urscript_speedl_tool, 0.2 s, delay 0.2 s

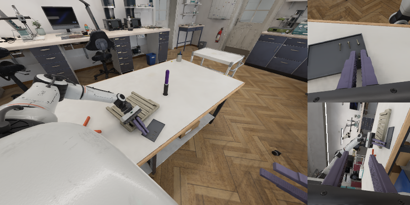R 364 369 91, -78 0 62, 0 100 0, 46. L -51 569 352, 61 64 -46, -60 0 -80, 10. Base. Head 38 42. Camera 1349, 0 67 74, 100 0 0

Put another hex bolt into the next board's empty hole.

speedl(in_tool([0.000, 0.000, 0.000, 0.00, 0.00, 0.00]), a=5) # right
rq_move(163) # right
speedl(in_tool([0.000, 0.000, 0.000, 0.00, 0.00, 0.00]), a=5) # left
rq_move(241) # left
set_base([0.000, 0.000, 0.00])
set_head([0.00, 0.00])
